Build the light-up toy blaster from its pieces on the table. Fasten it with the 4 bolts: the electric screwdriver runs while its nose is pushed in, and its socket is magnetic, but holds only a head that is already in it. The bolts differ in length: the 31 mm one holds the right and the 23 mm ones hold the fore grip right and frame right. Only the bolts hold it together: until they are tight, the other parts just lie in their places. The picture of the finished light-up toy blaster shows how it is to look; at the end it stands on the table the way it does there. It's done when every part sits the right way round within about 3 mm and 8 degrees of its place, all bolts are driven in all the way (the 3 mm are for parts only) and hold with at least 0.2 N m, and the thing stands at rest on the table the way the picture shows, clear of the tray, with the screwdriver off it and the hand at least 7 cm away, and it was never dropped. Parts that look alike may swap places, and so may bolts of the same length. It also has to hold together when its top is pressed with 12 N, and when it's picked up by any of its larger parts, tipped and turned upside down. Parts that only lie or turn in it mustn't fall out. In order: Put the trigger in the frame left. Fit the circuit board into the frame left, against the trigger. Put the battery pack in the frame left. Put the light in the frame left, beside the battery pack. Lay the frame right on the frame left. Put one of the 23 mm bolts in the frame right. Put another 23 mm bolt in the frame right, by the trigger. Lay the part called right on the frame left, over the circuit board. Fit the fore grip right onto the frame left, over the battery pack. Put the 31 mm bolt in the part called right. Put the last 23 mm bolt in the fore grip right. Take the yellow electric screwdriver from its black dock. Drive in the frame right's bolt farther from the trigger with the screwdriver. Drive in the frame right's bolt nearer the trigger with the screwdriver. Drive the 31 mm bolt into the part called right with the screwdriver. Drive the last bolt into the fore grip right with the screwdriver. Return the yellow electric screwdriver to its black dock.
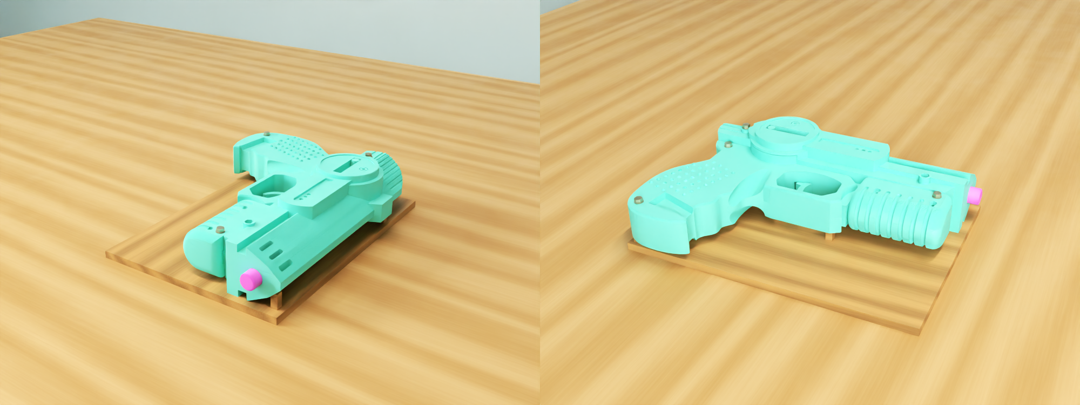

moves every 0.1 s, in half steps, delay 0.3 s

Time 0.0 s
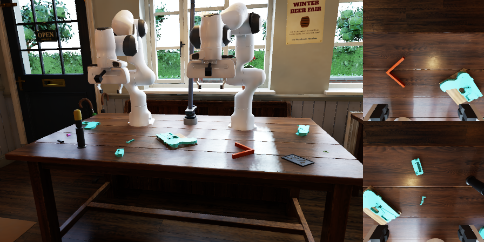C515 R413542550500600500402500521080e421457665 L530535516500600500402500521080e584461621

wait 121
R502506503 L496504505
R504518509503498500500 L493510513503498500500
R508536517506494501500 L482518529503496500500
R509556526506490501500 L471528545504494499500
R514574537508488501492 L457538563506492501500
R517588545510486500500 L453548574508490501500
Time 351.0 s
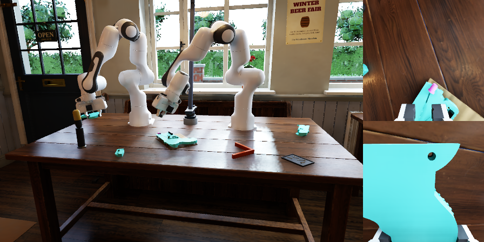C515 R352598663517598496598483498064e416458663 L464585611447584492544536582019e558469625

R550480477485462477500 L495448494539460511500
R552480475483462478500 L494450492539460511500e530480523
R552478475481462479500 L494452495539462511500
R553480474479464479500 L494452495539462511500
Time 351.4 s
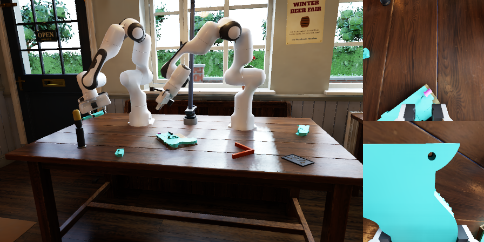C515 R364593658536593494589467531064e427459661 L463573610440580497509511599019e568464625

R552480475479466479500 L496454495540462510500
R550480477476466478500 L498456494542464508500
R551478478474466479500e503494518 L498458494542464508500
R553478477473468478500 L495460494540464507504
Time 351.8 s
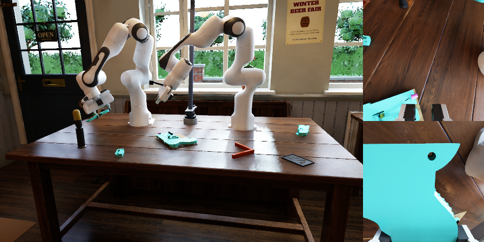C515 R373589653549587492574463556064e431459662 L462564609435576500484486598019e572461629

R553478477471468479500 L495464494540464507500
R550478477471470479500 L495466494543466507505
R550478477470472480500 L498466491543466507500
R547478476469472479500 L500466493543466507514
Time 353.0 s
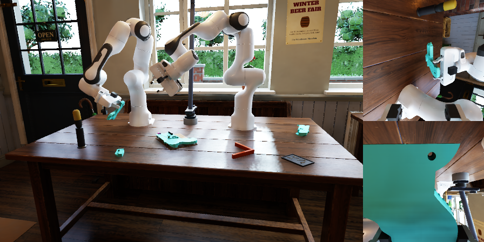C515 R405575639586550489511504599064e432457670 L460543605420559512442419509050e580456654

R550478480460486480500 L501484494548476504500
R550478480460488480500 L501488492548476504500
R550476477458490482500 L502490493551476504500
R551476474458492482500 L504492492551476504497
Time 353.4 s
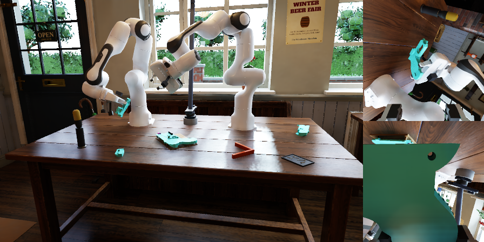C515 R417571634593534488500533594064e430456671 L460539604416552514446422469050e581456656

R551478474458494482500 L506492491550478502500
R552480475457494483500 L504494492550480502500
R550478477457496483500 L504494492552480503500
R547478476457498483500 L506498491552480503500
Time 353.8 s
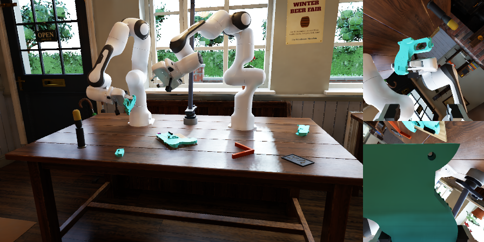C515 R427566629598517487499560580064e427456672 L461537602412544517457439433052e582456656

R549478478458500482500 L506498491552482503500
R550478477458502482500 L504500489554484501500
R550478477457504483500 L500502490550486502500
R547478476457506483500 L492506493544486502500
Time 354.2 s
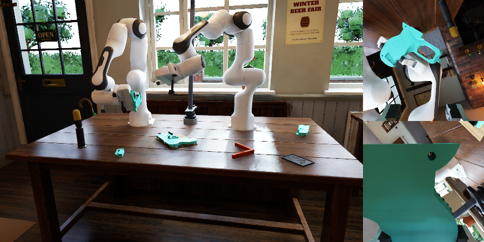C515 R439561624599498488508584553064e420456672 L462536600408535519471474408052e583455654

R544480479461508482500 L482510499536490500500
R541482481465508484500e450510490 L473510501526494501500
R532488486474506489500 L472510503516496501500
R520492490482504493500 L474508505
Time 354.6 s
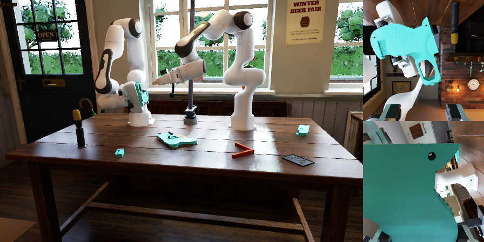C515 R449556619597481488521595524064e410457671 L460537599406528520481507402052e582456648

R511496494490502497500 L482506506
hold
R500500500500500500500 L500500500
hold
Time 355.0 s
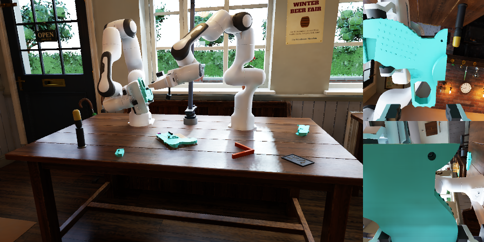C515 R454554617596474488528596510064e405458669 L456539599406526520483514402052e580456642

hold
L500500500
hold
hold
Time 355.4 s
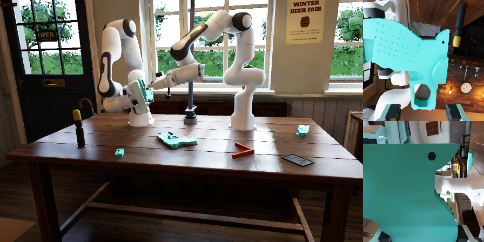C515 R454554617596474488528596510064e404458669 L455539599406526520483513402052e580457641

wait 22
L494502502
L487504503
L476506505500498500500
L472506506
L470508507
L474508505
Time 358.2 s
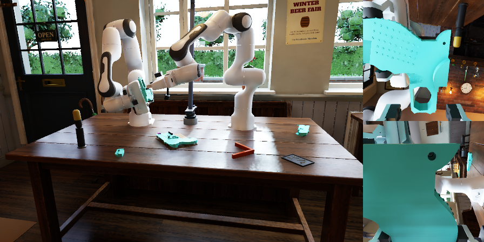C515 R454554617596474488528596510064e404458669 L453539600406526520483513402052e579457640

L479506506
L482504503
hold
L496502501
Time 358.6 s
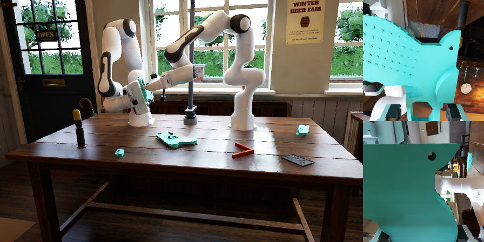C515 R454554617596474488528596510064e404458669 L447541601405526519484513402052e577459634

hold
hold
hold
L500500500500498500460
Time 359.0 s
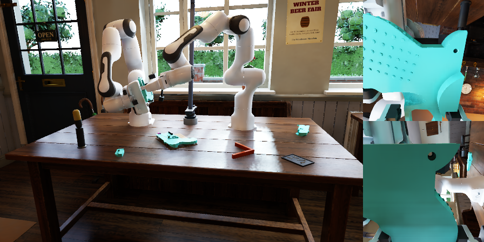C515 R454554617596474488528596510064e404458669 L446541602405526519484513402052e575460631

L500500500500498500460
L500500500500500500460
hold
L500500500500500500460
hold
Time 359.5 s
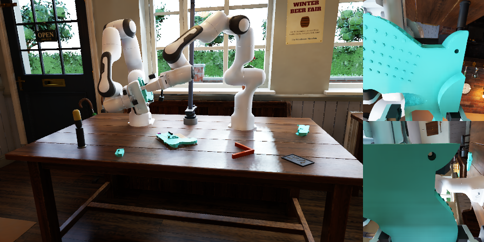C515 R454554617596474488528596510064e404458669 L446541602405526519484513402043e575460631

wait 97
R500500500500500500514
R499500498
R494502499500500500510
R488504501
R480506503
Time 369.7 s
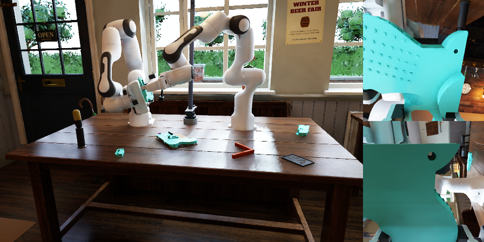C515 R454554617596474488528596510075e404459669 L446541602405526519484513402041e575460631

R468508504e473508501
R458510504498500501500 L504506499498502497500
R455512504 L512516496491504492500
R459506499495498504500 L521530491483506485500
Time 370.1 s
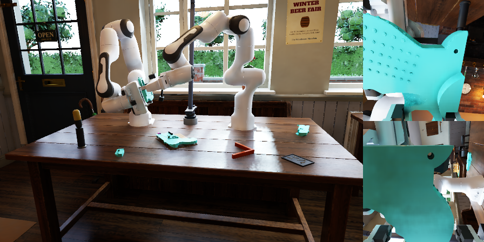C515 R451555617596473488528596509074e401459669 L446541602405526519484513402041e575460631

R471496492489494509500 L530544487475508477500
R488484481481492517500 L539556485468512472500
R507472470472490526500 L545564486464516467500
R521464459466486531500 L549568485464518462500
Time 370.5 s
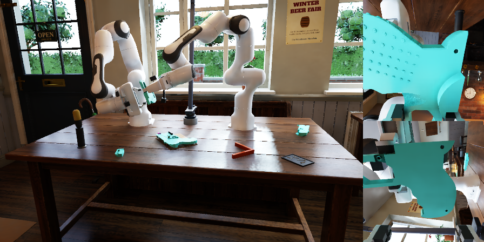C515 R442556617597476490524597506074e395461671 L450548600410538519481503402041e575460631

R532460453463484534500e648486505 L551568484464518462500
R538460451460482533500 L552566483466518463500
R540462450459478532500 L549562485469520466500
R537468449459476529500 L546558485472522466500
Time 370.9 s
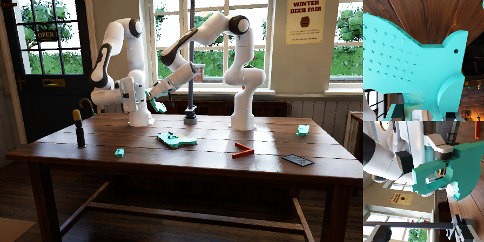C515 R444551610600494501506599488074e413456671 L458559597422561517468486406041e574460631

R537474449459474529500 L545558486474522467500
R538480451461472528500 L542556486476522468500
R538486448462470526500e508502501 L540556487478524469500
R538492448464466525500 L540554487481524469500
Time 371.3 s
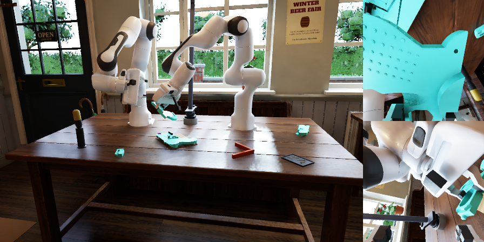C515 R453543598596523517487588454074e439457674 L470574593445583512447477418041e572461629

R535498448465464524500 L542556486483526468500
R534504452468464524500 L542554486483526468500
R529508455471466522500e422496474 L542554486486526468500
R527508457475464519500e359500464 L539552485487526470500
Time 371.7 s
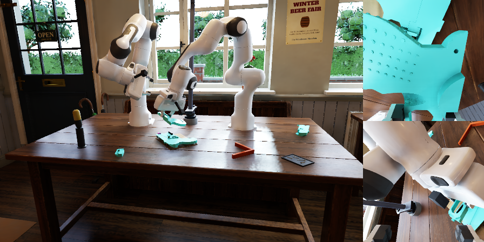C515 R460541589585544529486572432074e440457674 L477584590465593508431480431041e570463627

R526514452473462518500 L536556485490524470500
R532522450473458518500 L531556488491520474500
R535532448475454519500 L522548493494514482500
R535538448477452520500 L513538497494508489500
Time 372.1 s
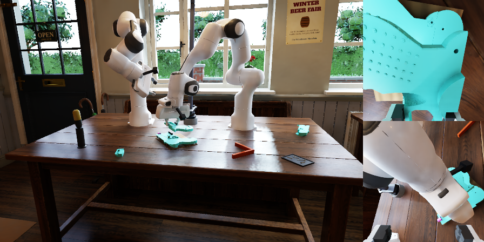C515 R466542579568562539498555416074e421457668 L485596587488599503415492448041e565466625

R534544449479450519500 L506526498496504495500
R534546449483448518500 L503516500499502498500
R532552450486448518500e520572404
R531556451489448519500e524582406
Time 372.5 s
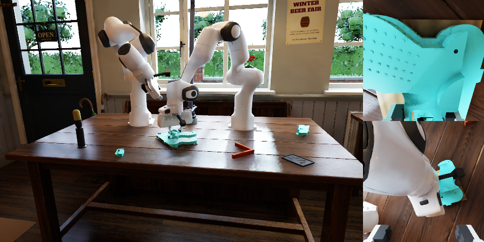C515 R473548568544577546522540411074e402467650 L490606586500600500410500456041e559470622

R528556454491452517500e524588416
R524552462494458515500e511604419 L500500500
R519538475496470511500e495606434
R511526484496482508500e489592453
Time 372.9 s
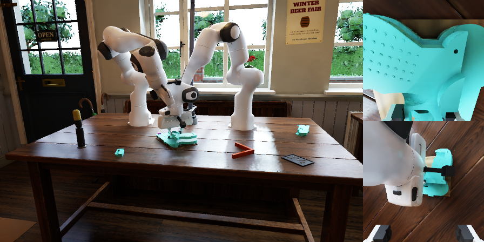C515 R480560556514586549553536423074e406486626 L490607586500600500410500457041e558471621

R503512490
R499508498
hold
R500504503501498502500
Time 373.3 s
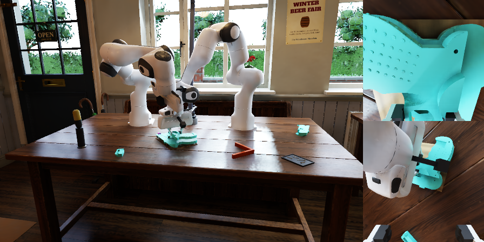C515 R483565552502588548562537430074e405502616 L490607586500600499410500456041e558471621

hold
R500500500
hold
hold
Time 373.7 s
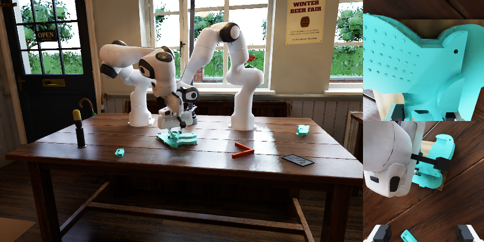C515 R483565552501588548562537431074e406504616 L490607586500600500410500456041e558471621

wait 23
L502502499
L500504497
L500506497
L500506497
L502506499501500502500
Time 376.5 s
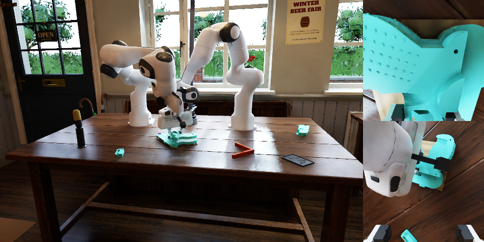C515 R483565552501588548562538431074e406504616 L490607586500600500410500456041e558471621

L500504500
L500504500
hold
L500504500
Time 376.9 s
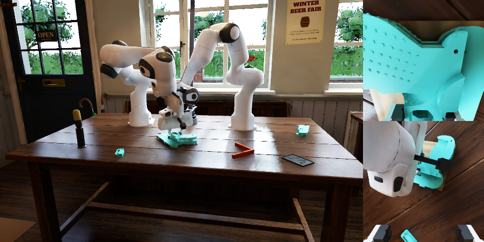C515 R483565552501588548562538431074e406504616 L490608585499600500410499456041e557472620

L500504500499500498500
hold
hold
hold
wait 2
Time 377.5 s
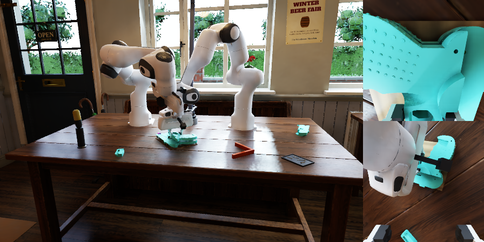C515 R483565552501588548562538431074e406504616 L490608585499600500410499457041e557472620

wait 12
L500504500
hold
hold
hold
hold
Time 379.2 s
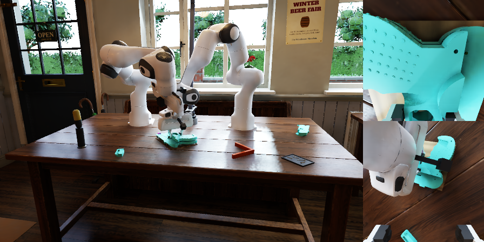C515 R483565552501588548562538431074e406504616 L490609585500600500410500456041e557472620

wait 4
L500500500
L498504501
L498506501
L498506501
L500504500500500500514
L500504500500500500508
hold
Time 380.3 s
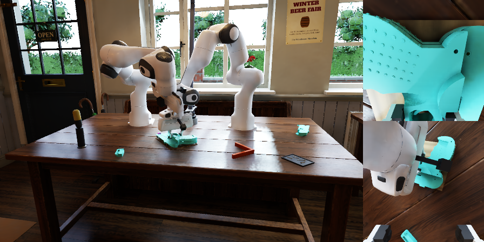C515 R483565552501588548562538431074e406504616 L490610585500600500410500456041e556473620

L501500502
hold
hold
hold
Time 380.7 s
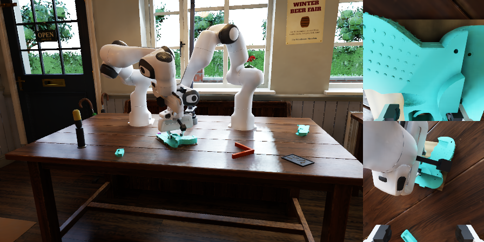C515 R483565552501588548562538431074e406504616 L490611585500600500410500456049e556473620

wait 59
L500498500
L500494500
L499488498
L499482498
L503474498
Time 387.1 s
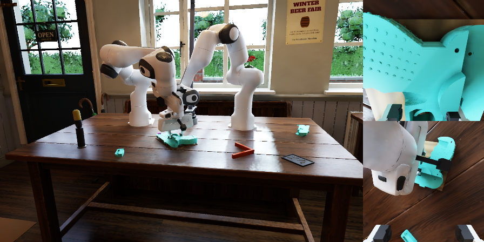C515 R483565552501588548562538431074e406504616 L490610586500600500410500456049e556473620

L509468496500502500500
L521468489
L538474481503502500500
L559480465504504499500
